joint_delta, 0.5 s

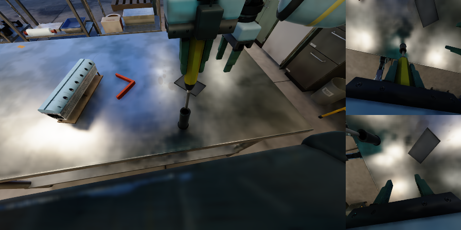R joints 135 45 -87 97 -79 101 -37, 530 -242 974, 0 0 -100, 100 0 0, 60. L joints 149 -3 -88 80 116 -95 84, 427 -94 1046, -1 0 -100, 0 -100 0, 30. Torso joints 330. Base. Camera 206 -12 1215, 51 -9 -85, -17 -99 0

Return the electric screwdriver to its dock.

R502500501500501501501500 L455511457565461565529470 T499 B500500500
